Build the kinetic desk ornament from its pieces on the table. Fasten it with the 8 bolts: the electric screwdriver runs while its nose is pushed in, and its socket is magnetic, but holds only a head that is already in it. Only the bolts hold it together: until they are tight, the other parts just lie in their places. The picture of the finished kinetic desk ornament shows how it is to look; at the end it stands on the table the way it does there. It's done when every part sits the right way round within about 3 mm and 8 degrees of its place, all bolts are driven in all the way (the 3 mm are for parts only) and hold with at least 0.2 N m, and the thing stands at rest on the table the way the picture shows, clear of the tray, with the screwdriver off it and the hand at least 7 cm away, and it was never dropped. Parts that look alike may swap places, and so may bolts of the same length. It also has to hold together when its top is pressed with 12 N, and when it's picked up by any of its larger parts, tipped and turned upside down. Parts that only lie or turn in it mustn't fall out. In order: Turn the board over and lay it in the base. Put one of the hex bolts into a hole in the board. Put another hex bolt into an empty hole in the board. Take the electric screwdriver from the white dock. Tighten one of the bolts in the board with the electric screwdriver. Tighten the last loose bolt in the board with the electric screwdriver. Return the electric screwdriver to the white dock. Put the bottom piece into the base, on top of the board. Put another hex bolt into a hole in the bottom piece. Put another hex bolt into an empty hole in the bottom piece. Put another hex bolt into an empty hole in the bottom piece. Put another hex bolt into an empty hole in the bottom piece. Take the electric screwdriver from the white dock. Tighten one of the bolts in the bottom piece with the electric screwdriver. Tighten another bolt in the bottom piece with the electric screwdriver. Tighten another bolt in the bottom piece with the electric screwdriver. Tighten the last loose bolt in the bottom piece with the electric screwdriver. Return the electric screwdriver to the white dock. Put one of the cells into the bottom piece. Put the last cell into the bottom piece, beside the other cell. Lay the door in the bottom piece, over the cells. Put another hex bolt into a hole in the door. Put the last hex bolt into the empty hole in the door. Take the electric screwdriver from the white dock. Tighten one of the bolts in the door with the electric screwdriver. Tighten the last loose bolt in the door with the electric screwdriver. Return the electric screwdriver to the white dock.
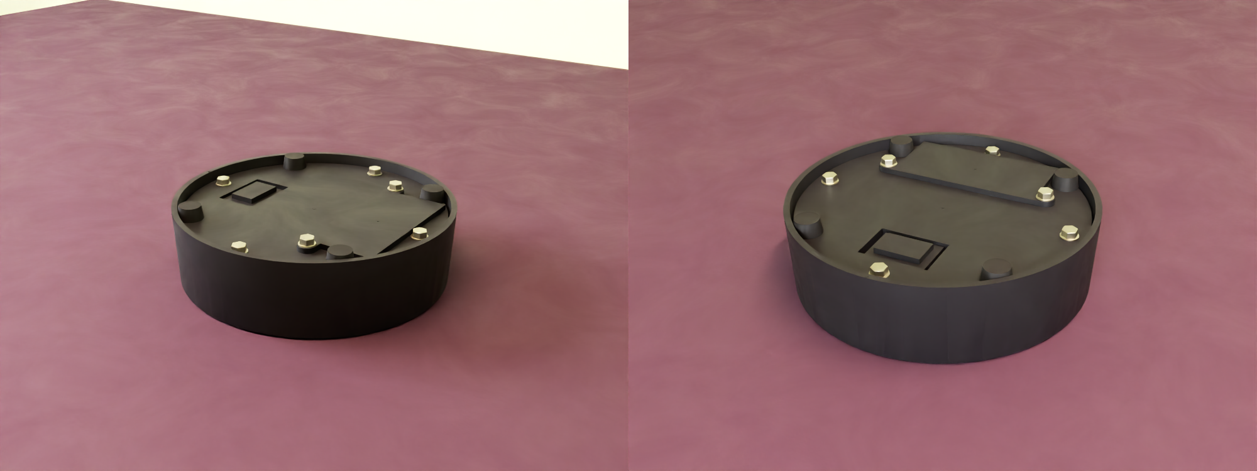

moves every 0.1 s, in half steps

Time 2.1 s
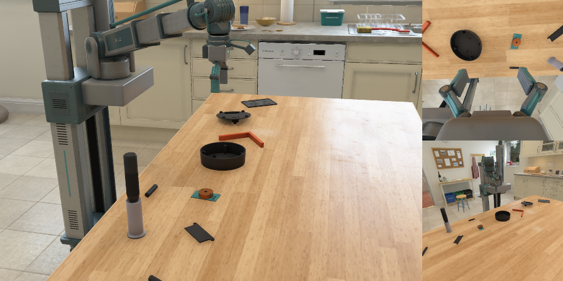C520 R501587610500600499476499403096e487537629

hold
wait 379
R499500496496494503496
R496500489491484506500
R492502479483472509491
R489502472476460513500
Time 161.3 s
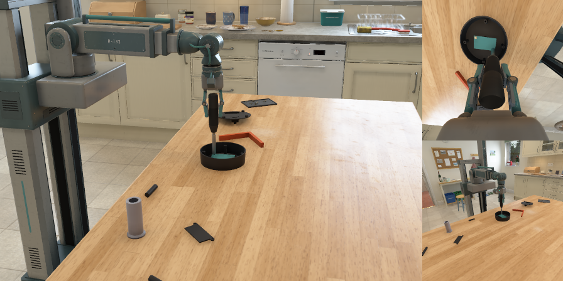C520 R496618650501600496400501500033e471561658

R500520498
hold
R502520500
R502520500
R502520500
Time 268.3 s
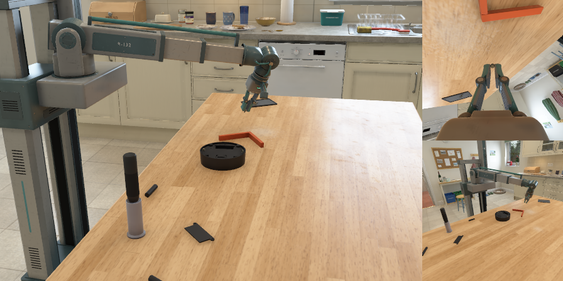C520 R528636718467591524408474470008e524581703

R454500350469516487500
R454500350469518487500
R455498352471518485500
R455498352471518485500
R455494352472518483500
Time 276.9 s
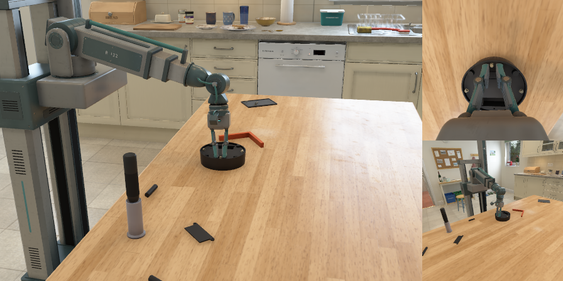C520 R501648631502598479401505514014e477586650

hold
hold
hold
hold
hold
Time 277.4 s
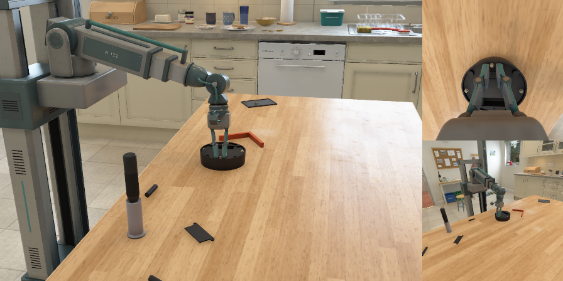C520 R501648631502598479401505514014e477586650

hold
hold
hold
hold
hold
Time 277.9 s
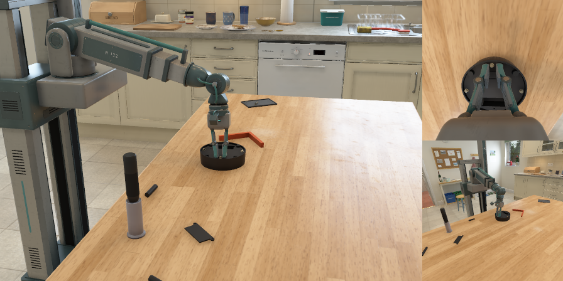C520 R501648631502598479401505514014e477586650

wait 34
R500496500
R500478502
R501456508500498502500
R509442537501490506500
R517440572502482510500
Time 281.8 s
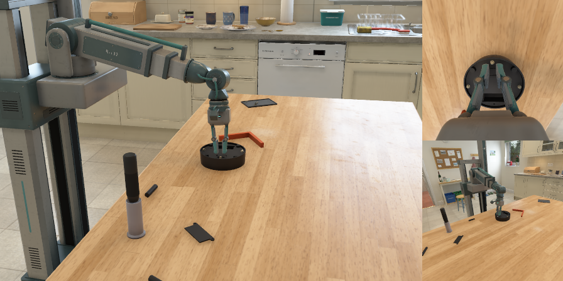C520 R502643632501598479401504513014e478582650

R526456611503474516500
R533472634504468520500
R537488646506464521500
R541496649506462523500
R540498651508462523500
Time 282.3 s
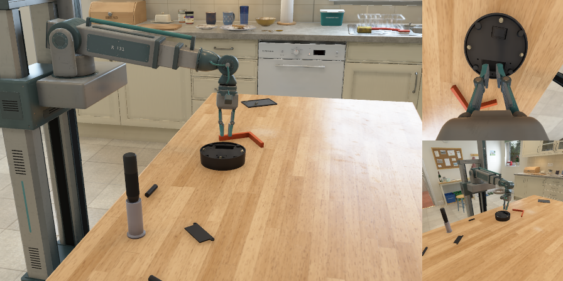C520 R508637655494598481400493493014e486577668

R540498651510462523500
R538498652510464523500
R536500652512462522500
R538502654512462522500
R539502656514464522500
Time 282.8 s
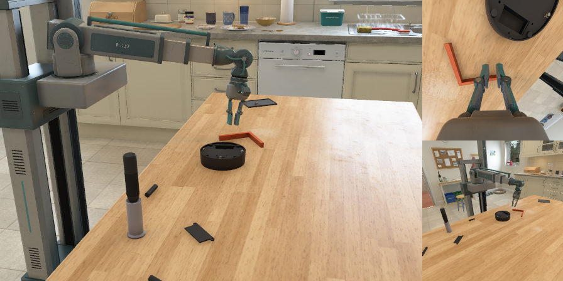C520 R515637684484597484407479469014e499578690

R539502656514464520500
R539500656514464520500
R538500654516464519500
R536498652516464519503
R536500650518464519500
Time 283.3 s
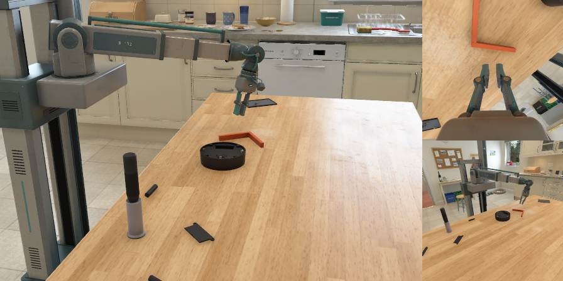C520 R522637713475596487421472446014e513579714

R534500652518464519500
R536500652518464519500
R538500654520464519496
R540500653520464519500
R540500653520464519500
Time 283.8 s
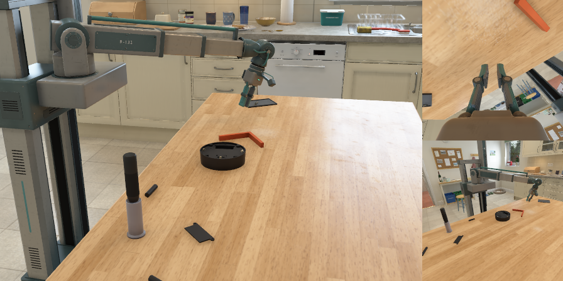C520 R529637741466593491440470426017e526580737

R540500653522464518506
R540500651522466518500
R540500649523466516500
R540500649523468516500
R537500648523468516500
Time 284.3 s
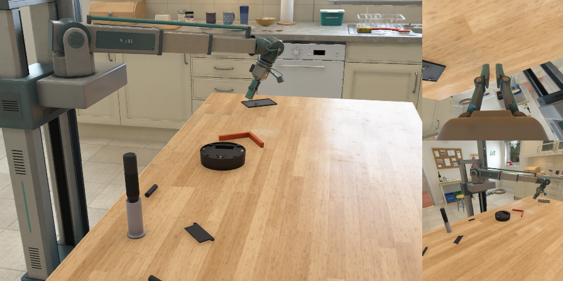C520 R537636769457590494462476411013e539582761

R536502644523468516500
R534504642523468516500
R534508640525468516500
R533516638525470514500
R533526634525472514500
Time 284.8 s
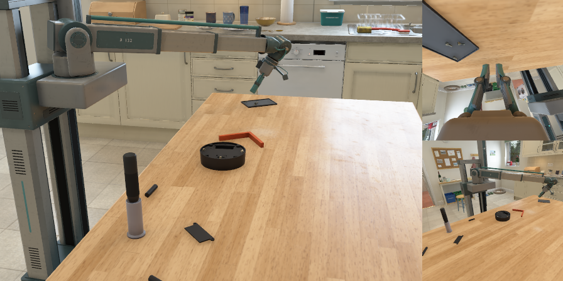C520 R544637796448586498483487402013e552586784

R531542623523476512500
R528556607520480511500
R521564580514484508500
R514566552509490504500
R507556527
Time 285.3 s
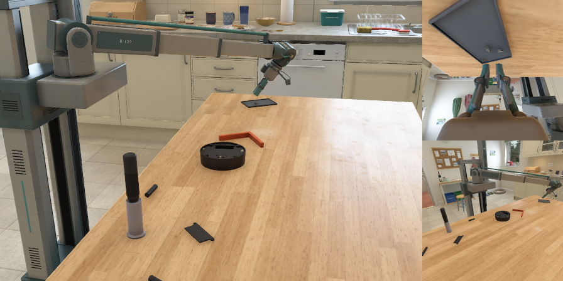C520 R548647815443582500497498400013e560597801

R504542511
R501524504502500500500
R500514500
hold
hold
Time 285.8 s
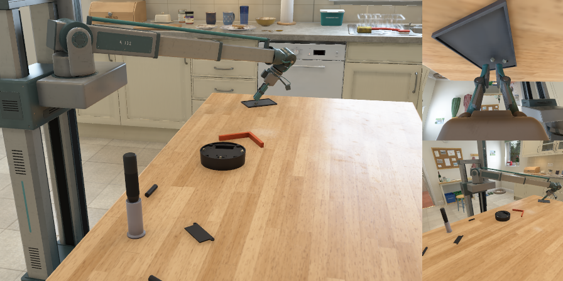C520 R549653817443582501498499400013e561602802

hold
R500500500
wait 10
R500502500
R500510500500502500500
R500516500500504500500
R500520500
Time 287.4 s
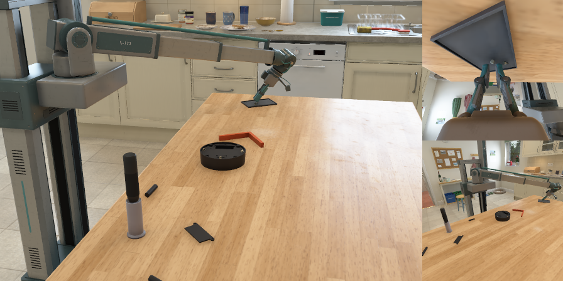C520 R549654817443582501497499400013e561603802

R500518500
hold
hold
R500502500500500500487
hold
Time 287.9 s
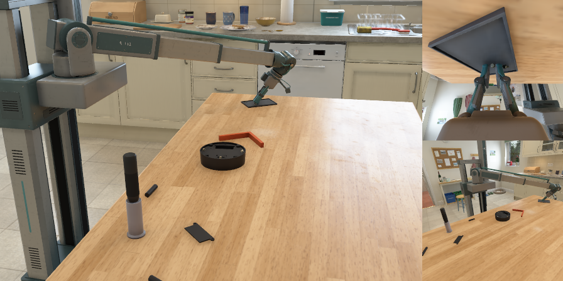C520 R549656817443582502496500400010e561605802

hold
hold
hold
R500500500500508500500
R498500500500522500500
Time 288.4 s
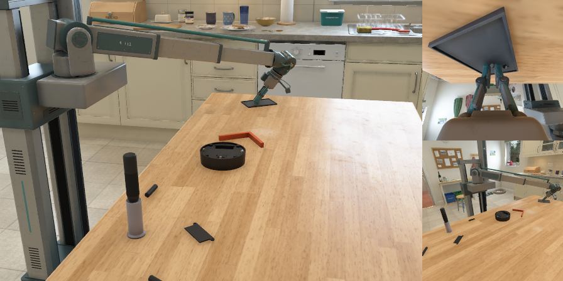C520 R549656817443582503495499400008e561605802

R498500498500534500500
R500502498500542500500
R500502500500546500500
R500502500500548500500
R500502500500550500500
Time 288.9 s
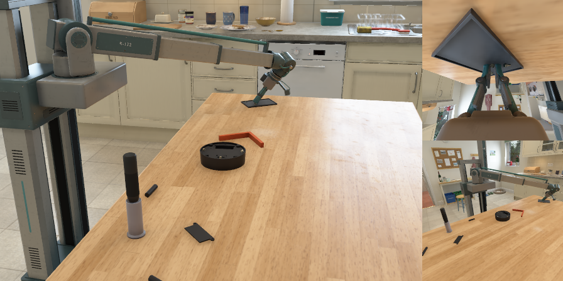C520 R549656816446582518468499405008e559605794

R500502500500550500500
R500502500500550500500
R500502500500550500500
R500502500500550500500
R500502500500550500500
